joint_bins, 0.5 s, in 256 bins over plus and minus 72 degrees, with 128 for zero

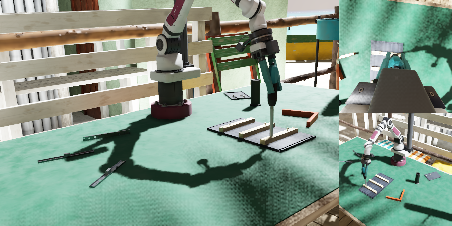R joints 0 31 92 -11 43 -12, 516 4 176, 34 0 -94, 1 -100 0, 27. Camera 1165 -850 396, -78 56 -26, 60 80 -5

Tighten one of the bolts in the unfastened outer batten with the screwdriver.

128 128 128 128 128 128 0
